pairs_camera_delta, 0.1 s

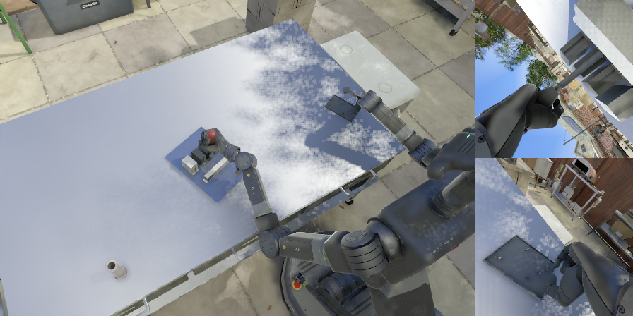R 552 -227 1544, -10 43 90, 53 -74 41, 6, tips 18 32 107, 18 62 108, 7 43 74, -10 40 66, -22 39 60. L -162 -64 1289, -100 0 0, 0 82 -57, 0, tips 35 -63 103, 20 -36 71, 6 -35 70, -9 -30 65, -22 -29 64. Base. Camera 1244, 4 -50 -87

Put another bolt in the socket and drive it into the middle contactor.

R: position x=+0 y=+0 z=+0 grip=-1 thumb thumb_x=+0 thumb_y=+0 thumb_z=+0 index index_x=+0 index_y=-1 index_z=+0 middle middle_x=+0 middle_y=+0 middle_z=+0 ring ring_x=+0 ring_y=+0 ring_z=-1 little little_x=+0 little_y=+0 little_z=+0 | L: position x=+0 y=+3 z=+4 rotation rx=-0.2 ry=-0.4 rz=+0.2 thumb thumb_x=-1 thumb_y=-3 thumb_z=-1 index index_x=+2 index_y=-7 index_z=-15 middle middle_x=+0 middle_y=-10 middle_z=-14 ring ring_x=-2 ring_y=-12 ring_z=-9 little little_x=+0 little_y=-12 little_z=-18 | base forward=+0 left=+0 turn_left=+0.0
